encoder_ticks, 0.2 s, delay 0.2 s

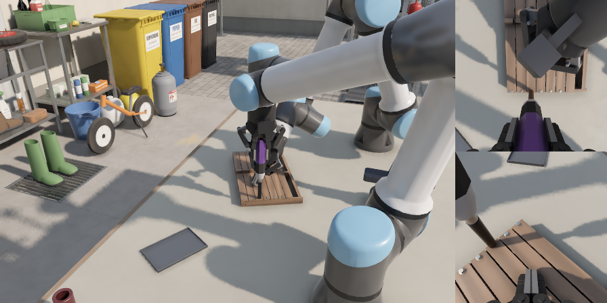R joints 33 25 133 192 68 -31, 382 60 812, 22 59 -77, 94 -34 1, 0. L joints 25 -10 124 115 89 141, 354 129 946, 1 -3 -100, -90 -44 0, 27. Camera 72 1046 1454, 34 -82 -47, -93 -38 -2
2426,2337,3563,4233,2819,1701,0,2333,1934,3456,3355,3059,3655,27

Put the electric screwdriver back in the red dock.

2430,2363,3557,4236,2830,1703,0,2332,1937,3456,3353,3057,3655,18
